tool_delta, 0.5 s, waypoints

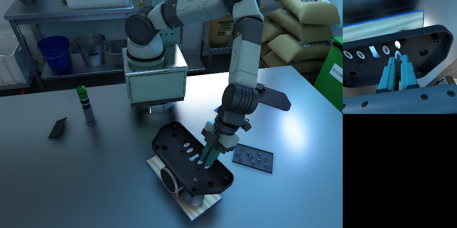R 120 603 423, -30 93 -21, 58 0 -81, 12. Camera 1517, 1 69 72, 100 -2 0

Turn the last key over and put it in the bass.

R508500521498501500496
